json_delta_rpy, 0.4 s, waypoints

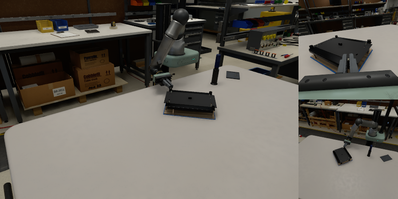R 440 -397 76, 97 -18 -15, -18 -98 0, 6. Base. Camera 1293 -1176 576, -72 53 -46, 59 81 1

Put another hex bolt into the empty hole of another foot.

{"arm": {"grip": 0.19}, "base": {"forward": 0.0, "left": -0.1, "turn_left": 0.0}}
